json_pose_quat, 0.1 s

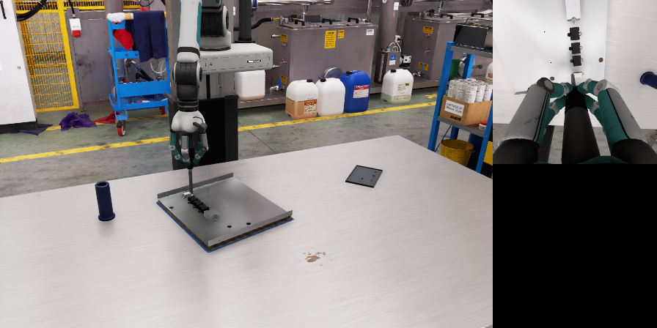R 533 -234 139, 8 -5 -100, -72 -69 -2, 23, tips 0 -20 146, 19 -5 146, 11 15 146, -11 15 146, -19 -5 146. Base. Camera 1704 -528 650, -85 35 -40, 38 93 0
{"arm": {"position": [0.533, -0.234, 0.139], "rotation": [0.009, 0.918, -0.394, 0.045], "gripper": 0.023, "thumb": [0.000, -0.020, 0.146], "index": [0.019, -0.005, 0.146], "middle": [0.011, 0.015, 0.146], "ring": [-0.011, 0.015, 0.146], "little": [-0.019, -0.005, 0.146]}, "base": [0.000, 0.000, 0.000]}

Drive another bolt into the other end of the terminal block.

{"arm": {"position": [0.531, -0.233, 0.127], "rotation": [0.008, 0.918, -0.394, 0.043], "gripper": 0.008, "thumb": [0.000, -0.006, 0.139], "index": [-0.001, 0.000, 0.135], "middle": [-0.001, -0.001, 0.135], "ring": [0.000, 0.001, 0.136], "little": [-0.001, 0.000, 0.136]}}
